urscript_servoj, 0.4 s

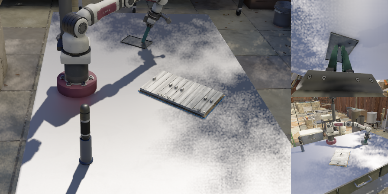R joints -45 77 32 -12 93 -147, 341 428 27, -28 10 -96, -34 -94 0, 11. Camera 69 -1439 925, 13 82 -56, 99 -12 7
servoj([-0.7819, 1.3500, 0.5662, -0.2057, 1.6187, -2.5712])
rq_move(220)

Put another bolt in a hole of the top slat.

servoj([-0.7823, 1.3857, 0.5274, -0.2098, 1.6253, -2.5803])
